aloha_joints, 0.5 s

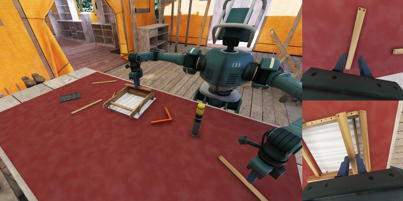R joints 108 96 -96 106 -88 102 93, 327 -508 114, -1 2 -100, -99 -12 1, 21. L joints 95 34 -97 65 -85 88 -89, 585 250 63, 0 0 -100, -87 50 0, 36. Torso joints 249. Base. Camera 1001 79 598, -67 -47 -57, -56 83 -2
[1.651, 0.594, -1.697, 1.140, -1.477, 1.532, -1.555, 0.33, 1.892, 1.682, -1.676, 1.842, -1.528, 1.789, 1.615, 0.19, 0.249, 0.000, 0.000, 0.000]

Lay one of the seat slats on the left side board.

[1.650, 0.593, -1.697, 1.138, -1.477, 1.532, -1.556, 0.33, 1.881, 1.690, -1.680, 1.844, -1.551, 1.770, 1.636, 0.14, 0.249, 0.000, 0.000, 0.000]
